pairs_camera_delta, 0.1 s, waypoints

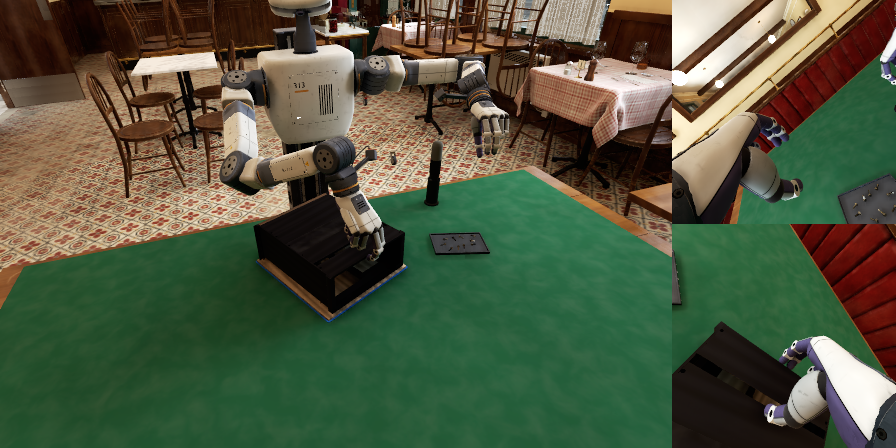R 58 48 920, -10 73 67, 67 55 -50, 62, tips 16 9 124, 24 85 125, 6 85 125, -10 40 66, -21 39 60. L 386 -189 1017, 6 100 6, -1 -6 100, 57, tips 15 -10 124, 24 -83 125, 6 -83 125, -10 -40 66, -21 -39 60. Base. Camera 1441, -4 -83 -55

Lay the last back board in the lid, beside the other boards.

R: position x=-4 y=-3 z=+6 rotation rx=-0.2 ry=+0.7 rz=-0.1 grip=+1 thumb thumb_x=+0 thumb_y=+0 thumb_z=+0 index index_x=+0 index_y=+0 index_z=+0 middle middle_x=+0 middle_y=+0 middle_z=+0 ring ring_x=+0 ring_y=+0 ring_z=+0 little little_x=+1 little_y=+0 little_z=-1 | L: position x=+0 y=+0 z=+0 rotation rx=+0.2 ry=+0.0 rz=+0.1 thumb thumb_x=+0 thumb_y=+1 thumb_z=+0 index index_x=+1 index_y=+0 index_z=+0 middle middle_x=+0 middle_y=+1 middle_z=+0 ring ring_x=+0 ring_y=+0 ring_z=+0 little little_x=+0 little_y=+0 little_z=+0 | base forward=+0 left=+0 turn_left=+0.0
